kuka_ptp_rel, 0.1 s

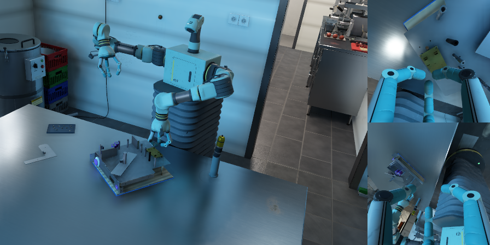R joints 90 72 -58 119 -99 112 20, 387 -279 335, 13 45 -88, -99 7 -10, 59, tips 0 -38 146, 32 19 146, -33 19 146. L joints 107 31 -122 106 -103 77 28, 477 157 116, -1 0 -100, 94 -33 -1, 15, tips 0 16 133, 14 -8 132, -13 -8 132. Torso joints 326. Base. Camera 1688 1050 1025, -75 -48 -46, -58 81 11

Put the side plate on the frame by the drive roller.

R: GRIP(59.5)
L: PTP_REL {A1 0.33, A2 0.06, A3 0.13, A4 0.06, A5 0.22, A6 0.32, A7 -0.22}
L: GRIP(15.5)
